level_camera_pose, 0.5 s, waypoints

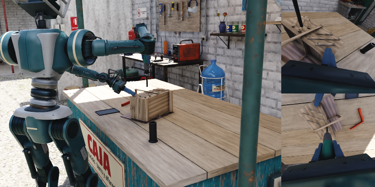R 30 246 1834, 14 99 9, -57 0 82, 32. L -61 431 1747, 86 47 -19, -22 1 -98, 0. Base. Camera 599, -1 24 97, 100 3 0
R507562709514599509443500582032 L485608687586547481478501402000 B500500500

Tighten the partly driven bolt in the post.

R524563694514599509443501582000 L485608687585548480477501403000
